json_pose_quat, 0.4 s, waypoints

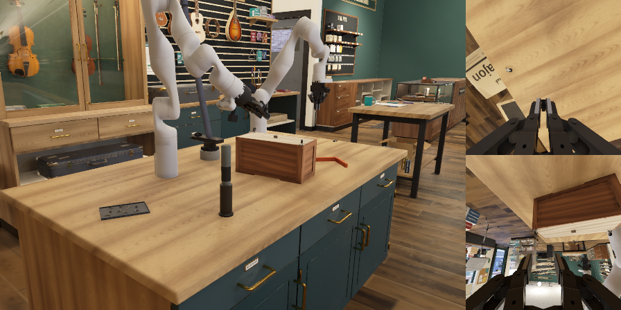R 465 -221 290, 21 78 -59, -97 26 0, 36. L 225 688 225, 0 0 -100, -43 -90 0, 8. Camera 1226 -1304 464, -62 75 -24, 77 64 1
{"right": {"position": [0.465, -0.221, 0.290], "rotation": [0.358, -0.542, 0.709, 0.275], "gripper": 0.036}, "left": {"position": [0.225, 0.688, 0.225], "rotation": [0.002, -0.976, 0.218, 0.001], "gripper": 0.008}}

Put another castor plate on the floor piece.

{"left": {"position": [0.279, 0.617, 0.242], "rotation": [0.000, -0.901, 0.434, -0.001], "gripper": 0.000}}
